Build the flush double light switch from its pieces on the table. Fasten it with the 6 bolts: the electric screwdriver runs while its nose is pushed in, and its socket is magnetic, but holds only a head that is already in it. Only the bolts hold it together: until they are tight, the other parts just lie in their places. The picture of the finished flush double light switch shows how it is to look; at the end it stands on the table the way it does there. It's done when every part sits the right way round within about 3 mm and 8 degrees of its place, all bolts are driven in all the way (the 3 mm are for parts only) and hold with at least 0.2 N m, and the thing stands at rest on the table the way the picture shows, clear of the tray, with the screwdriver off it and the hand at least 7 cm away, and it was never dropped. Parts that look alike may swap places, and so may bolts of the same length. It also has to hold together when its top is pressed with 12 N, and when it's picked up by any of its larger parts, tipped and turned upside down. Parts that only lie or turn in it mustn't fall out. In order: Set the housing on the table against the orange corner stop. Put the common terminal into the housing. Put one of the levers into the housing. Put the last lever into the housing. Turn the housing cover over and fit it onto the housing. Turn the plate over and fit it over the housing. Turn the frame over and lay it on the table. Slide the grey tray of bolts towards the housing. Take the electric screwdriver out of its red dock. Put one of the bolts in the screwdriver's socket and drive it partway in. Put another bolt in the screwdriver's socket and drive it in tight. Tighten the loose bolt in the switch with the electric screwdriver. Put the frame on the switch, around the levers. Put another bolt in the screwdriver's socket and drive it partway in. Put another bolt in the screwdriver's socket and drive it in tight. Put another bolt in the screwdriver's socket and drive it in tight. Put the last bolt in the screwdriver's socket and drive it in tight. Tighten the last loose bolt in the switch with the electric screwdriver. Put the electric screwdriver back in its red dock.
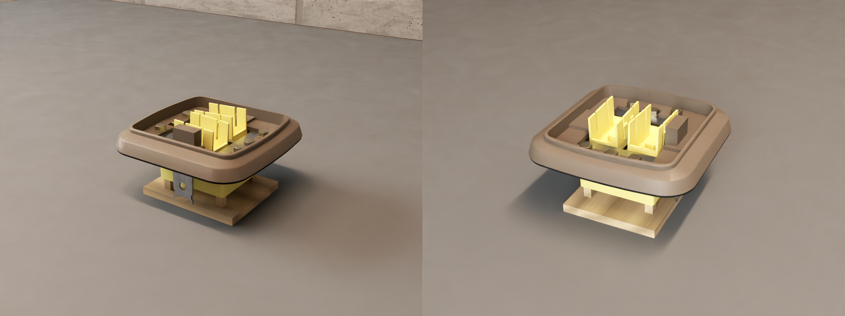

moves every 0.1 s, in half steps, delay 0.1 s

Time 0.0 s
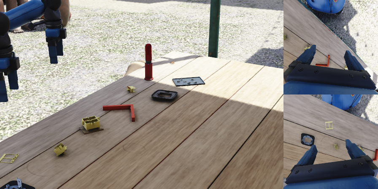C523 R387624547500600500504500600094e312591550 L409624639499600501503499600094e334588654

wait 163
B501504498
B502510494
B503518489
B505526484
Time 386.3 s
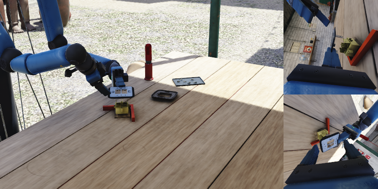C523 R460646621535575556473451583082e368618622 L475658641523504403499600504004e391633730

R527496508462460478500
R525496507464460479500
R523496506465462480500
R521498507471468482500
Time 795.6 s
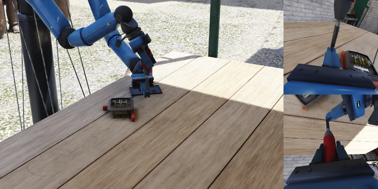C523 R506631634547587488526500597037e416612678 L501664636519523404402500481003e451616753

R496500494500536500500
R495500496500536500500
R494500495500536500500
R495500496500534500500
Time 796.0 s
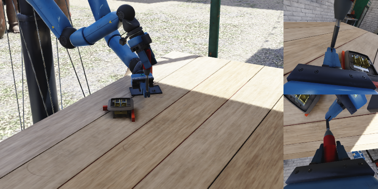C523 R505631633541587474555499584037e417613681 L501664636519523404402500481003e451616753

R495502496500528500500
R497502497500520500500
R498502499500512500500
hold
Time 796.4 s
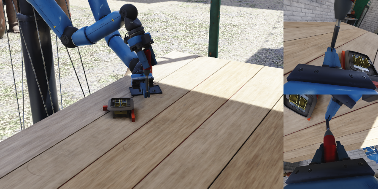C523 R505631632537587467567499574037e418612682 L501665636519523405402500480003e451616753

R499502502498498499500
R501502503
R501504503500498500500
hold
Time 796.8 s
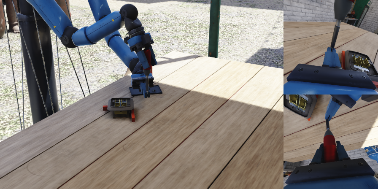C523 R505631632537587467568500574037e418613683 L501665636519523405402500480003e451616753

hold
R500502500
hold
hold
R499502502
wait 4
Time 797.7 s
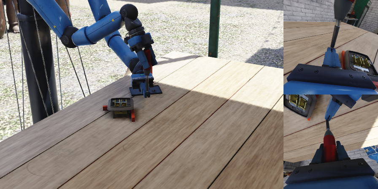C523 R505632632537587467568499574037e418613683 L501665636519523405402500480003e451616753

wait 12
R499500502
R499494502
R499488502
R500482500
R500480500
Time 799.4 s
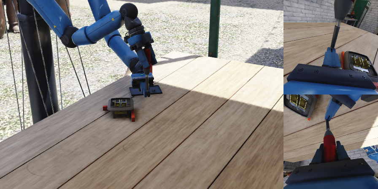C523 R505630632537587467567499574037e418612682 L501664635519522404402500481003e451616753

R500482500
R500488500
R500492500
hold
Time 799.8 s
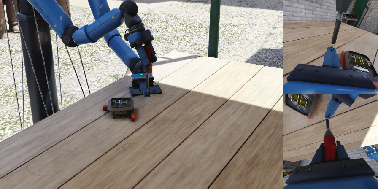C523 R505628632537587467567499574037e419611682 L501664636519522404402500480003e451616753

hold
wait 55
R499500502
R498502504
R498508504
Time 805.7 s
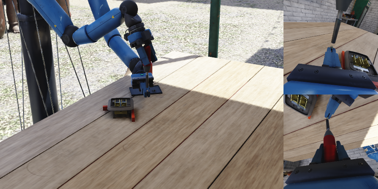C523 R505628632537587467567499574037e419611682 L501664636519522404402500480003e451616753

R501510503
R501512503
R499508502
R499504502
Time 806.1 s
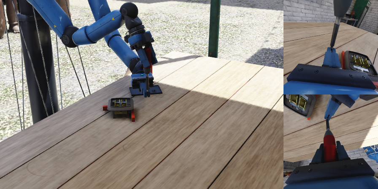C523 R505630632537587467567499574037e418612683 L501664636519522404402500480003e451616753

R499502502
hold
hold
R498498504
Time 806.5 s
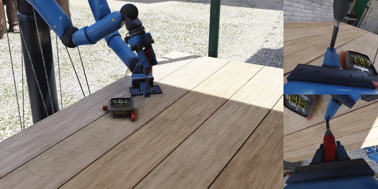C523 R505631632537587467567500574037e418612683 L501664636519522404402500480003e451616753

R497498503
hold
R497498501
R498498499502496501500
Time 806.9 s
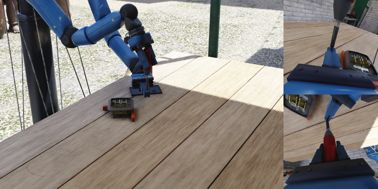C523 R505631633537587467567500574037e417613683 L501664636519522404402500481003e451617753

R500500500502492501500
R501498503500486500500
R504496506499478502500
R503496508502470501500
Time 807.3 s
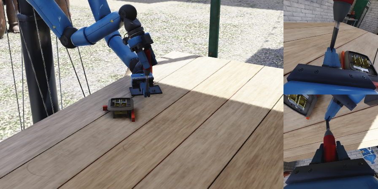C523 R505632633540587470561500580037e417613682 L501664636519522404402500481003e451616753

R501498507502466501500
R501498507500464500500
R501496507500464500500
R502496505500464500500
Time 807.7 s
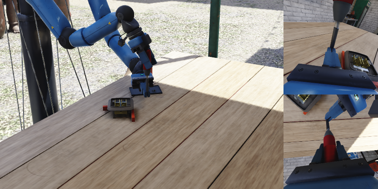C523 R506632634546587483535499594037e415613680 L501664636519522404402500481002e451617753

R501496507500464500500
R501496507500464500500
R501498507499464502500
R498496508499464502500
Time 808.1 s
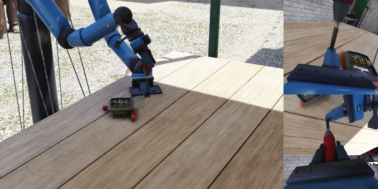C523 R507632635549587497507499600037e416611676 L501664636519522404402500480003e451616753

R498496508500464500500
R496498509500466500500
R496498509500466500500
R497496507500464500500
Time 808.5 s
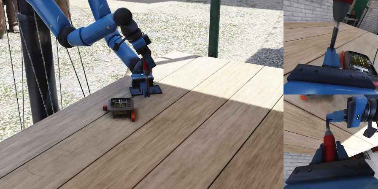C523 R507632637548587509483500599037e416610674 L501664636519522404402500481003e451617753

R497496505499466502500
R497498505499474502500
R498498504500482500500
hold
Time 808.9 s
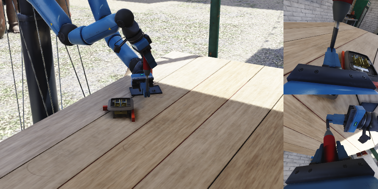C523 R506632638545587520461499592037e418606670 L501664636519522404402500480002e451616753

R499498502
R499500502
hold
hold
hold
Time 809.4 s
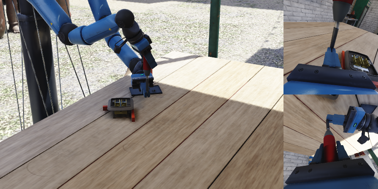C523 R506632638544587521459499591037e418606670 L501664636519522404402500480002e451616753

hold
hold
hold
hold
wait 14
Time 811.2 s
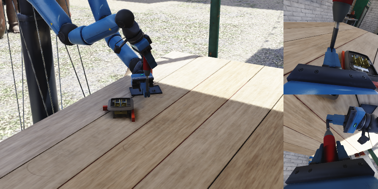C523 R506632638544587521459499591037e418606670 L501664636519522404402500480002e451616753

hold
hold
hold
hold
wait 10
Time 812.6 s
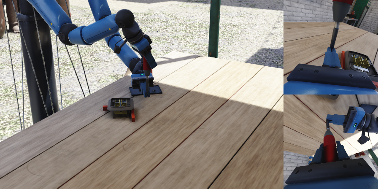C523 R506632638544587520459499591037e418606670 L501664636519522404402500480002e451616753

hold
hold
hold
hold
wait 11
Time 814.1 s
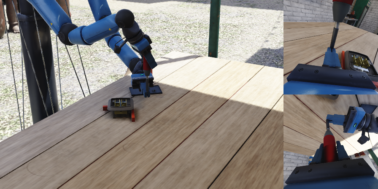C523 R506632638544587521459499591037e418606670 L501664636519522404402500480002e451616753

hold
hold
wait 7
L500498500500500500514
L498498499500500500510
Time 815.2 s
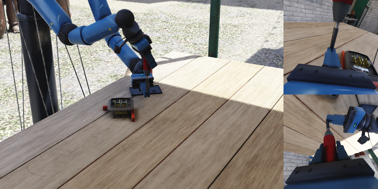C523 R506632638544587521459499591037e418606670 L501664636519522404402500481002e451616753

hold
hold
hold
hold
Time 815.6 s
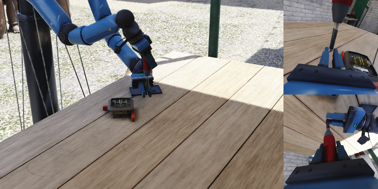C523 R506632638544587521459499591037e418606670 L501664635519522404402500481013e451616753

L500500504
L498498510
L495496515
R498492499 L484492521502504501500
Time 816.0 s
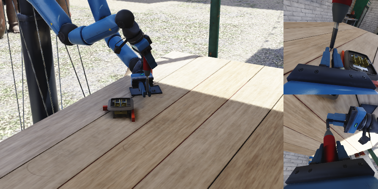C523 R506632638544587521459499591037e418606670 L501664637519522404402500481012e451617754

R495486497500504500500 L469488523504508500500
R486478491500512500500 L449484516508512502500
R476476485500522500500 L431480501513516501488
R462478473500536500500 L422482479515520500500
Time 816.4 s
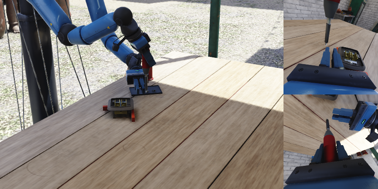C523 R504629636546587516468499595037e417607670 L490661640510529405401500489012e444624763

R451486464500548500500 L419488460517522501500
R446498460500554500500 L430496452514520502500
R443512456500556500500 L447506453511516501500
R444524459500556500500 L467510467506510501500
